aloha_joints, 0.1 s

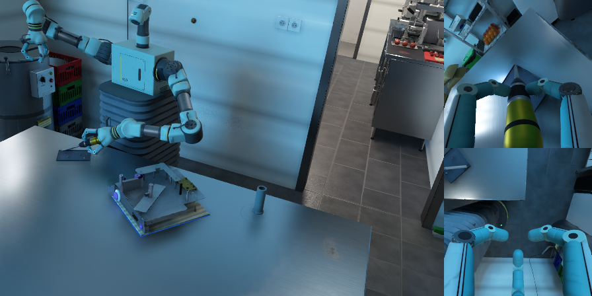R joints 125 68 -90 113 -126 151 -82, 356 -370 348, 0 0 -100, -34 -94 0, 36, tips 0 -26 133, 23 13 133, -22 13 133. L joints 54 49 -81 122 -131 30 -108, 443 23 69, 30 -82 -49, -95 -22 -22, 28, tips 0 22 132, 16 -12 131, -23 -9 132. Torso joints 301. Base. Camera 1734 1353 1025, -80 -39 -46, -49 86 11
[0.946, 0.851, -1.407, 2.124, -2.286, 0.527, -1.878, 0.20, 0.000, 0.022, 0.132, 0.016, -0.012, 0.131, -0.023, -0.009, 0.132, 2.189, 1.191, -1.576, 1.972, -2.203, 2.639, -1.438, 0.25, 0.000, -0.026, 0.133, 0.023, 0.013, 0.133, -0.022, 0.013, 0.133, 0.301, 0.000, 0.000, 0.000]

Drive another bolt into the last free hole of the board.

[0.959, 0.871, -1.416, 2.134, -2.253, 0.523, -1.893, 0.09, 0.000, 0.006, 0.121, -0.004, 0.001, 0.115, 0.001, 0.001, 0.114, 2.189, 1.191, -1.576, 1.972, -2.203, 2.639, -1.438, 0.25, 0.000, -0.026, 0.133, 0.023, 0.014, 0.133, -0.022, 0.013, 0.133, 0.301, 0.000, 0.000, 0.000]
